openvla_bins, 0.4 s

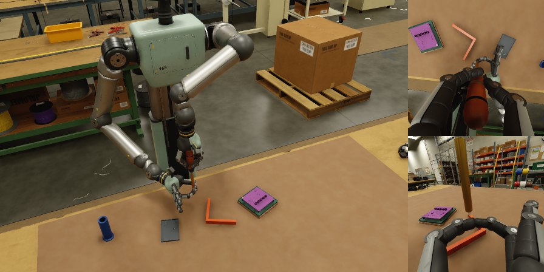R -42 250 1470, 82 35 -45, -57 51 -64, 0, tips 0 -9 129, 23 92 138, 0 4 129, -23 93 137. L -51 109 1373, 9 80 60, -93 29 -25, 22, tips 0 22 145, 23 4 141, 0 -18 146, -23 -11 147. Base. Camera 1190, -5 -81 -59

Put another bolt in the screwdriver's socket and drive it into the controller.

107 122 138 136 124 139 0 128 126 128 128 130 127 128 132 129 128 133 125 161 121 128 127 105 113 15 128 128 128 128 128 128 128 128 128 128 128 128 128 128 128
